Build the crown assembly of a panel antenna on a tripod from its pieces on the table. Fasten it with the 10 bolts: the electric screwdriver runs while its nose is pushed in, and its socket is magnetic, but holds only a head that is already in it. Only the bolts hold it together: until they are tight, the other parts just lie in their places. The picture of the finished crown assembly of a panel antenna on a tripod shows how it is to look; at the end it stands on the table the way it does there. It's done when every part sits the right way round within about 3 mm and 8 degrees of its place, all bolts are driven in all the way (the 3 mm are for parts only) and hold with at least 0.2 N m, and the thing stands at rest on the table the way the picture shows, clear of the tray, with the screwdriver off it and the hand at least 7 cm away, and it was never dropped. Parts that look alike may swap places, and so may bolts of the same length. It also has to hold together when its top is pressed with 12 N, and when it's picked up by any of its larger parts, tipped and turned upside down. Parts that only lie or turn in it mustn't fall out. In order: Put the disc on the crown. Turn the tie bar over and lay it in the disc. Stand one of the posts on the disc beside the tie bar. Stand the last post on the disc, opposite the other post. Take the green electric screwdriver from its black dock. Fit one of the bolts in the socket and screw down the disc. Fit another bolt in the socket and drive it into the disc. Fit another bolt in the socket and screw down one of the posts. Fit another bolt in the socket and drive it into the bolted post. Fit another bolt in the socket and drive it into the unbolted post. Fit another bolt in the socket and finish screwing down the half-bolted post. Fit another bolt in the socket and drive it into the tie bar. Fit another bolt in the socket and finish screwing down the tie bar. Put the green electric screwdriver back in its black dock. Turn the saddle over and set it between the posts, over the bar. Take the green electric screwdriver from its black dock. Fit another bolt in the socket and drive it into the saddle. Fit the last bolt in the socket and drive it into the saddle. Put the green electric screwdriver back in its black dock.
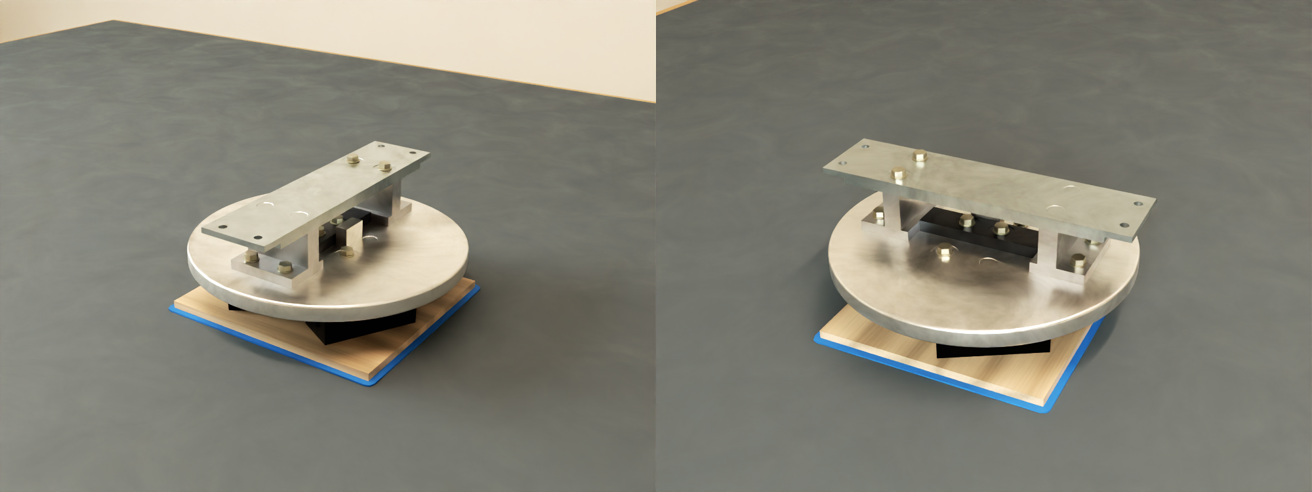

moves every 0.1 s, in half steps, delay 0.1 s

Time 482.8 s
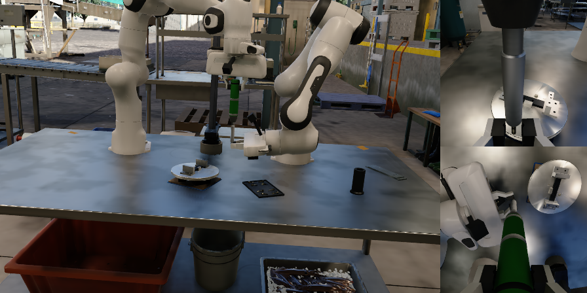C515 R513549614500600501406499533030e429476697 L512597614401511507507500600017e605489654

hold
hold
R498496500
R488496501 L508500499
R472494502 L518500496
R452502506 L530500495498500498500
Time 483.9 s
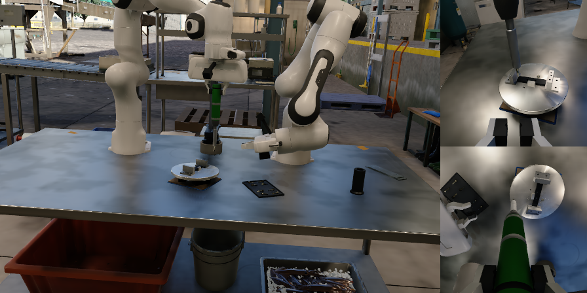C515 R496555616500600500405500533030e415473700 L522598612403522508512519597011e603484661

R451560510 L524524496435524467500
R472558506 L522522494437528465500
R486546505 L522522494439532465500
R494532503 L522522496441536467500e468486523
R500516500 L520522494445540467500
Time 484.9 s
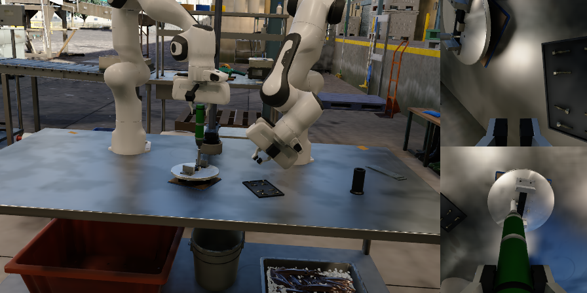C515 R484572619500600501406500533030e412472700 L535609609438578506578562506011e586477671

L521524492465558465500
L521522492469560465500
L522522494473562464500
L522524494477562464503
L522526494481564466500
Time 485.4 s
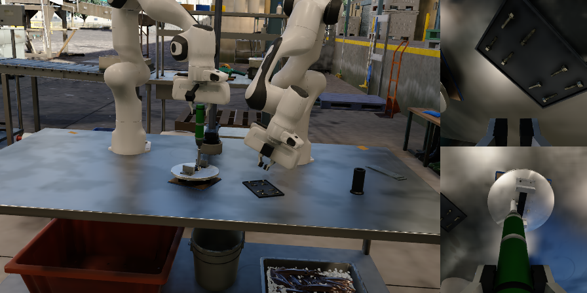C515 R484572619500600501406500533030e412472700 L541615607468595504579529446011e583477669

L522526494485564465500
L522530494491560469497
L520534494496552472500
L514534497496532482500
L504528502499514492500
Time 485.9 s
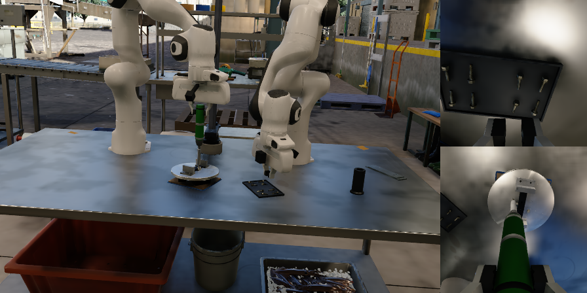C515 R484572619500600501406500533030e412472700 L546623605499600502540502409011e578480663

L500518502
L500508500500500498500
hold
hold
hold
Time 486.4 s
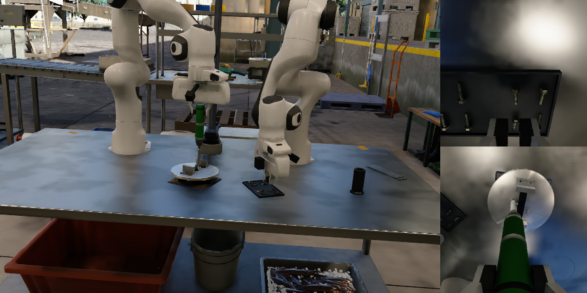C515 R484572619500600501406500533030e412472700 L547627605504600501535500406009e577483659

hold
hold
hold
hold
hold
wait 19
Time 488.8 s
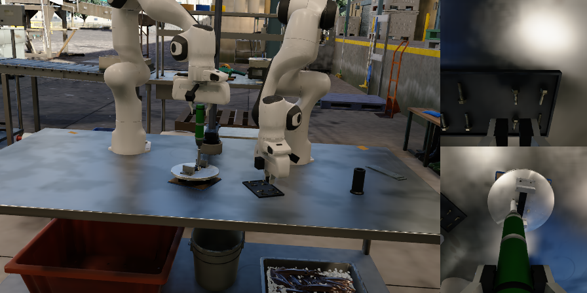C515 R484572619500600501406500533030e412472700 L547627605504600501535500406009e577483659

hold
hold
hold
hold
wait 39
R500500500 L500504500
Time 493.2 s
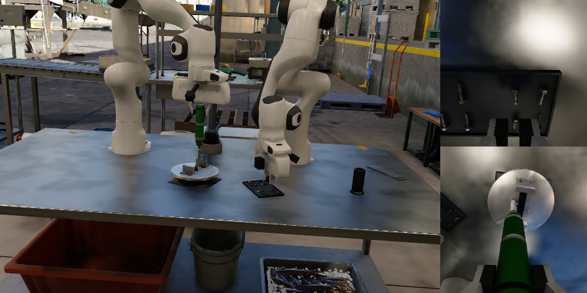C515 R484572619500600501406500533030e412472700 L547627605504600501535500406009e577483659

R502504502 L502512498500496500500
R502508502 L504518498500494500500
R500508502 L504518500500494500500
R498508502 L502516500500494500500
R500508502 L500512500
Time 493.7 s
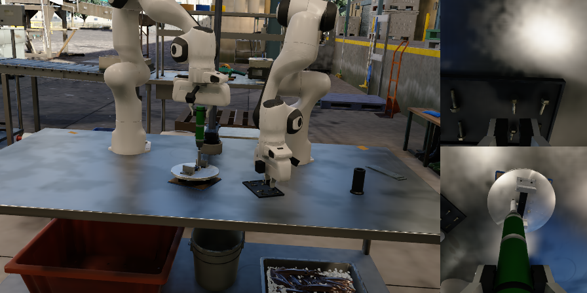C515 R484574619500600501406500533030e413472700 L547630605504600502538500408009e576484656

R502506500 L500508498
R500506500 L498504500
R500508500 L498504500
R498508500
R498508500 L500504500
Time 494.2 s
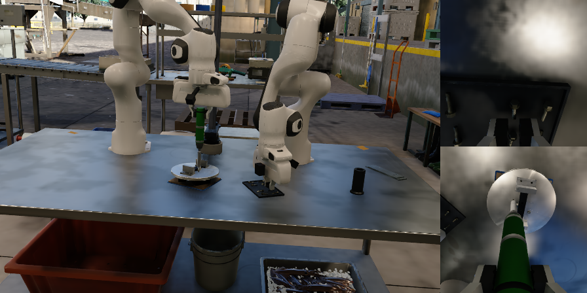C515 R485575619500600501406499533030e414472700 L547632605503600502539500408009e575486654

hold
L500504500
R500498500
L500504500
hold
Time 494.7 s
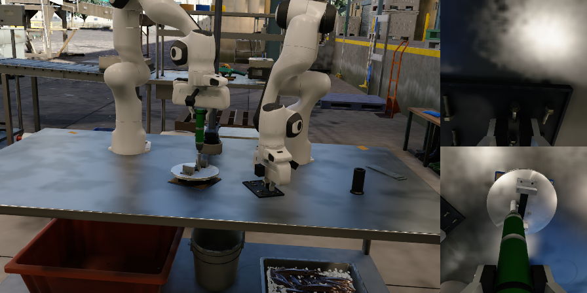C515 R484576619500600500406500533030e414472700 L547633604503600502539500408009e575486654

L500504500
L502502500
hold
L500502500
L500504500
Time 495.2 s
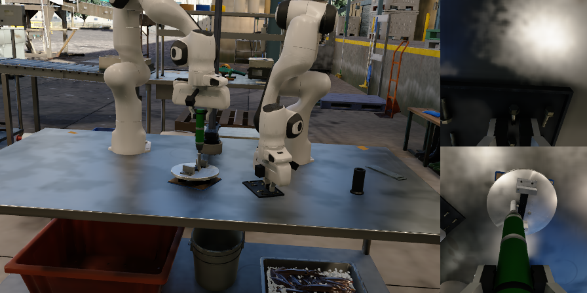C515 R484576619500600500406500533030e414472700 L547633604503600502539500408009e575487653

hold
L500502500
L498502500
hold
L500502500
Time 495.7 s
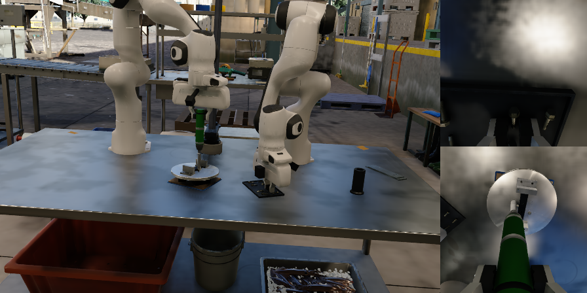C515 R484576619500600500406500533030e414472700 L547634604503600502539500408009e575487652

hold
L500502500
L500502500500500500490
hold
hold
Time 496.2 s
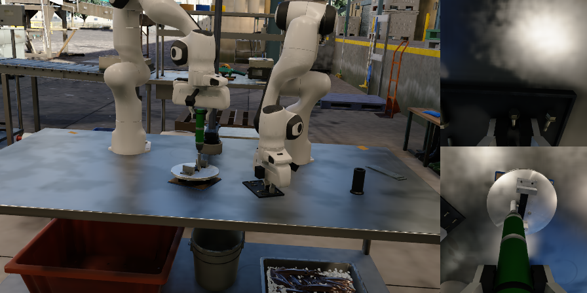C515 R484576619500600500406500533030e414472700 L547635604503600502539500408009e575488652

hold
hold
hold
hold
hold
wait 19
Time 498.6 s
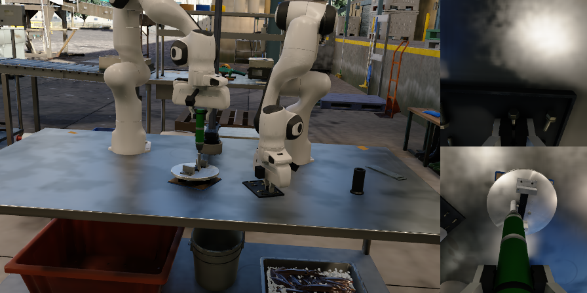C515 R484576619500600500406500533030e414472700 L547635604503600502539500408003e575488652

hold
hold
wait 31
L500496500
R500502500 L500490500
R500506500 L498478496498498502500
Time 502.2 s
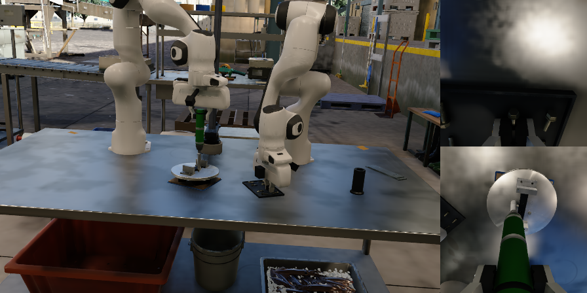C515 R484576619500600500406500533030e414472700 L547634605504600502539500408003e575487652

R500508500 L493466493500494504500
R500508500 L484452481501484510500
R500508500 L471438468501472516500
R500510500 L460426459504462520500
R500512502 L452418454506456524500
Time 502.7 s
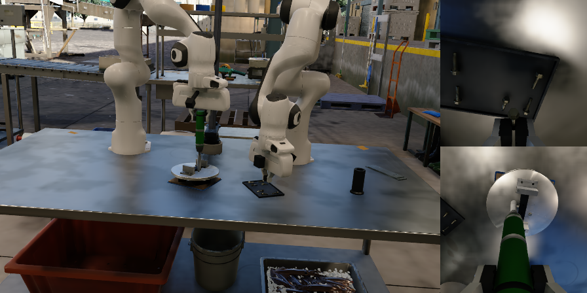C515 R485578619500600501406500533030e415473699 L543622600494600502553504415003e578483659

L446420456510448527500
L444426461515442533500
R500508500 L448438474519438534500
L455454490523436536500
L462470505529438536500
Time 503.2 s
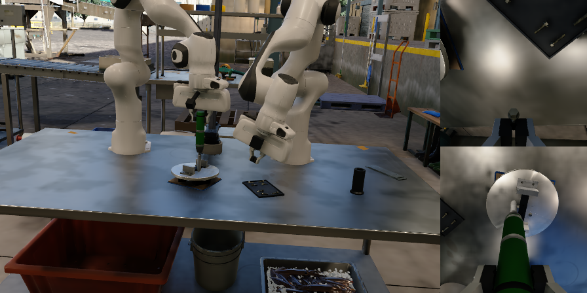C515 R485579619500600501406499533030e416473699 L529603591466594504583532455003e580478667

R498508502 L471484517533440535500
R500508502 L478492526537442535500
R500510502 L483496532543444536500
L483498532547448536500
R498508502 L481498532549452534500
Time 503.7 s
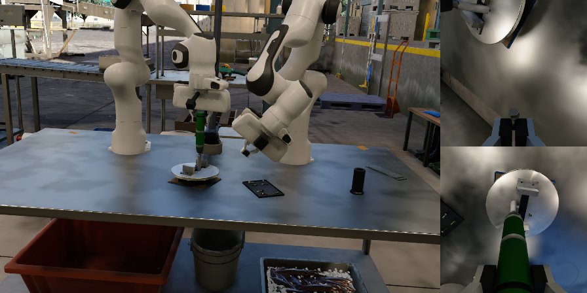C515 R485579619499600501406499533030e416473699 L522599596435576505575564518003e582477669

L481498534553454534500
L483496532557458533500
R500508500 L482496530559462535500
L484496529561466535500e536514473
L487496531565472535500
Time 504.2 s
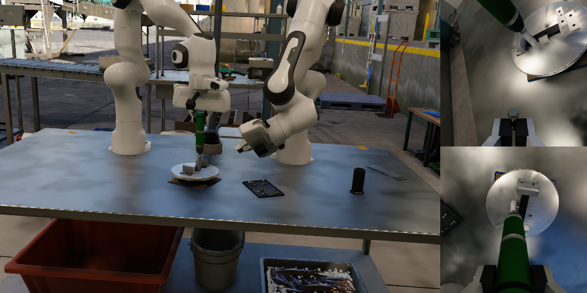C515 R485579619500600501405499533030e416473699 L517598604413549506537557574003e585478667

R498508500 L487496533567476534500
L487496531565480533500
L486496527559486529500
R498506502 L490496523546492524500
R498508502 L493498517532496517500
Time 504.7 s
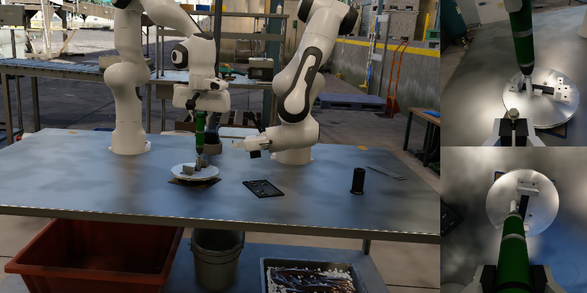C515 R485579619500600501405499533030e416473699 L513597612402518507510512599003e595483659

L497500510519498510500
R500506500 L499500506508498505500
R500506500
L500500500500500500500
R500508502
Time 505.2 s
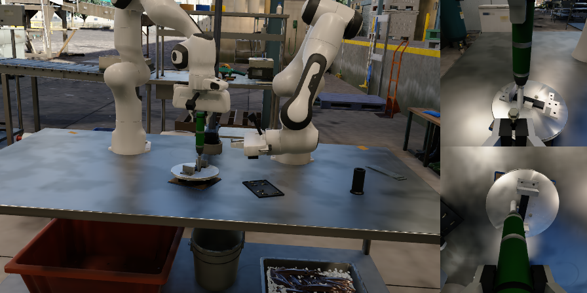C515 R485579619500600501405500533030e416473699 L512596614401510507507500600003e598486656

hold
hold
R500508500
hold
hold
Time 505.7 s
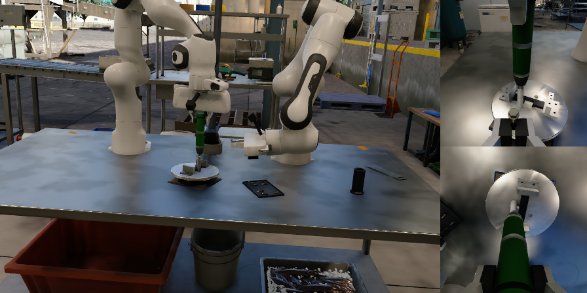C515 R485580619499600501406499533030e417473699 L512596614401511507507500600003e598486656

R498508502
hold
hold
hold
hold
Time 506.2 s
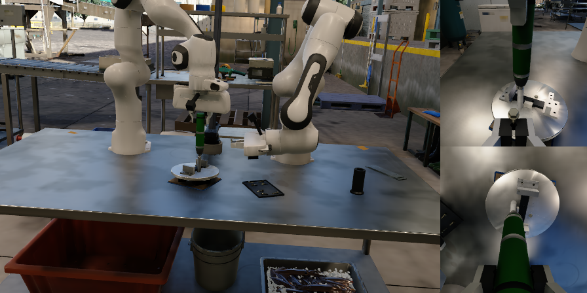C515 R485580619500600500405499532030e417473699 L512596614401511507507500600003e598486656

hold
hold
hold
hold
hold
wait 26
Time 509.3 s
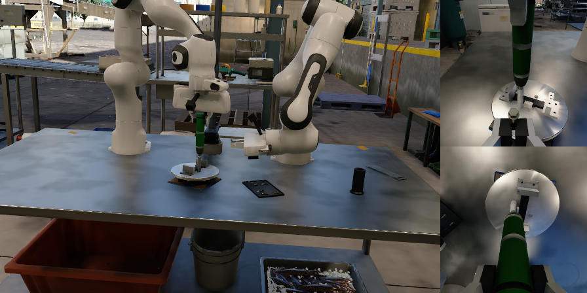C515 R485580619500600500405499533030e417473699 L512596614401511507507500600003e598486656

hold
hold
hold
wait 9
R500496500
R500482500
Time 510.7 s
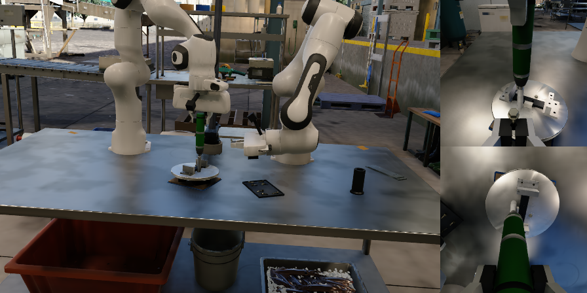C515 R485580619500600500406499533030e417473699 L512596614401511507507500600003e598486656

R504466502
R510448501
R526430494
R543416484
R557410483
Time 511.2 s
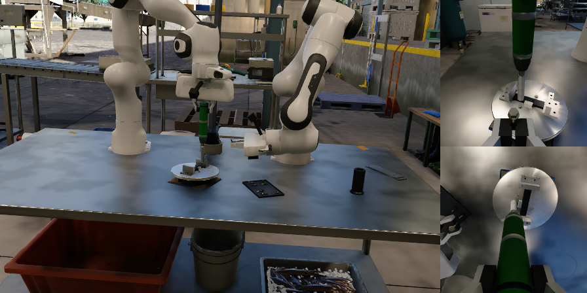C515 R488568618500600501406500533030e414472700 L512596614401511507507500600003e598486656

R563412485
R565418486
R569424486
R569436488
R565450488
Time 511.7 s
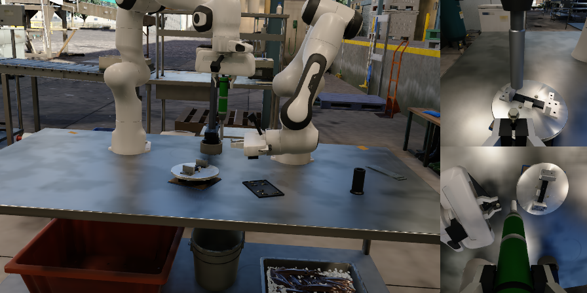C515 R505546614499600501406499533030e421474699 L512596614401511507507500600003e598486656

R541480492
R516508497
R502518498
R500510500e505500506
R500502500
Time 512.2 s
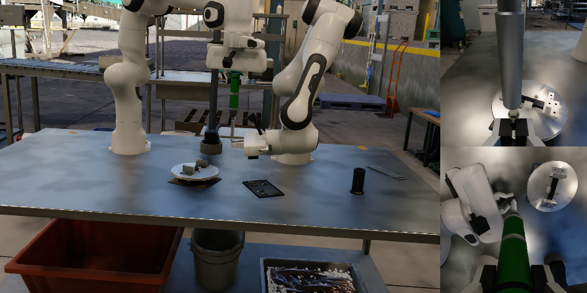C515 R513544613500600501406500533030e428476696 L512596614401511507507500600003e598486656

hold
hold
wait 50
R500500500
R498504502
R500508502
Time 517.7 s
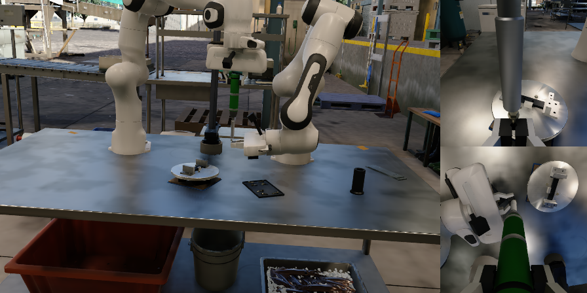C515 R513544613500600501406500533030e428476697 L512596614401511507507500600003e598486656

R500508502
R500508500
R500506500
R500506500
R500508500
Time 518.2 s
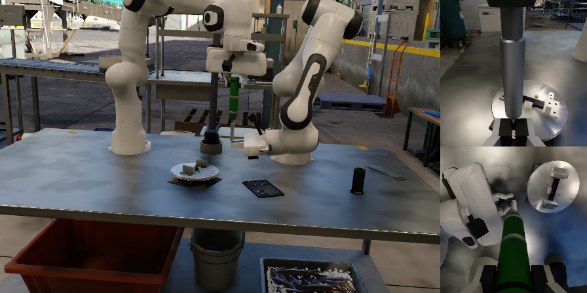C515 R513547613500600501406500533030e428476697 L512596614401511507507500600003e598486656

R500506500
R500508500 L500498500
R500510500
R500512500
hold
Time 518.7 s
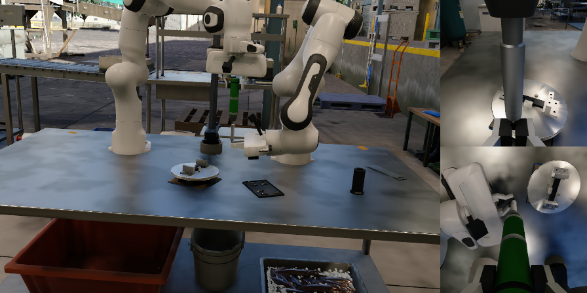C515 R513548613500600501406500533030e429476697 L512597614401511507507500600003e598487655

R498512500
hold
hold
R500504500
R500498500
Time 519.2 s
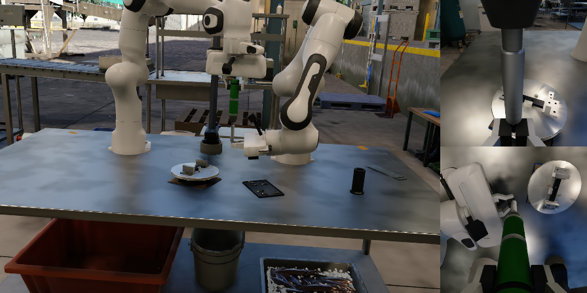C515 R513549613500600501405500533030e429477697 L512597614401511507507500600003e598487655

R500498500
hold
hold
hold
hold
hold
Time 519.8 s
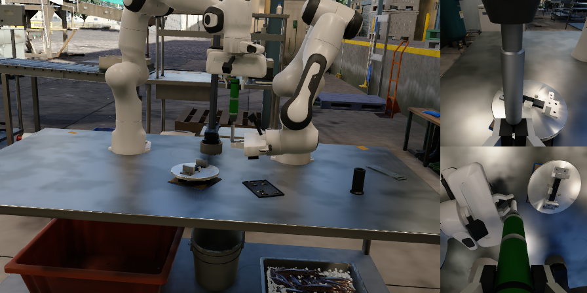C515 R513548613500600501406500533030e429476697 L512596614401511507507500600002e598486655

hold
hold
hold
hold
hold
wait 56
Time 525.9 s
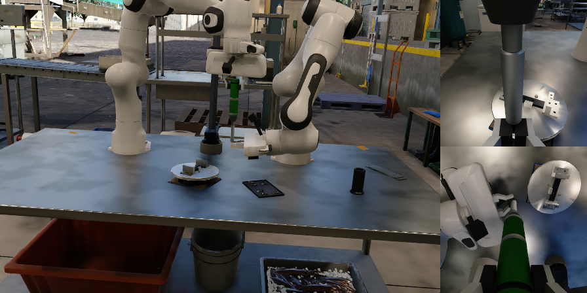C515 R513548613500600501406500533030e429476697 L512596614401511507507500600002e598486655

hold
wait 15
L500498500500500500514
L500500500500500500509
hold
hold
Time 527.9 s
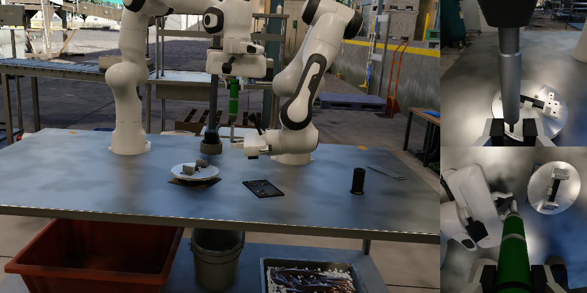C515 R513549613500600500406499533030e429476697 L512596614401511507507500600016e598486655

hold
R490496503 L506500501500500500497
R472494504 L514498501
R453500516 L526500498498500498500
R441512533 L538502495492502495500
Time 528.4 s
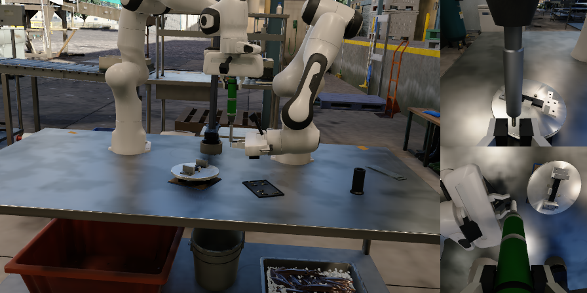C515 R509549614501600500406501533030e426475698 L514596614401511507507500600007e598486656

R439524556 L540504493475504488504
R436530568 L537510491452508480500
R436538574500500500500 L529516489439514473500
R440544573 L521522490433520470500
R449550563 L513522491433524468500
